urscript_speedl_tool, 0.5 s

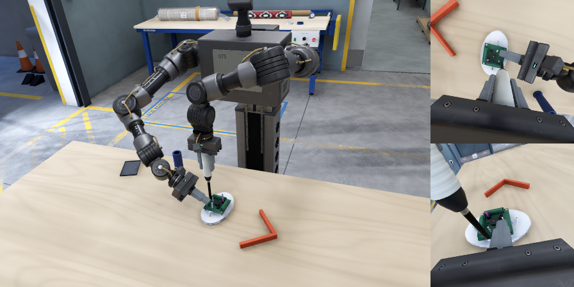R -94 814 925, 80 46 -39, -43 0 -90, 0. L -82 684 962, 0 100 0, -90 0 43, 30. Base. Camera 865, -4 52 85, 100 7 0

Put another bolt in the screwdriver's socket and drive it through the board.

speedl(in_tool([0.000, 0.000, 0.000, 0.00, 0.00, 0.00]), a=5) # right
rq_move(255) # right
speedl(in_tool([0.000, -0.001, 0.001, 0.00, 0.00, 0.00]), a=5) # left
rq_move(208) # left
set_base([0.000, 0.000, 0.000])
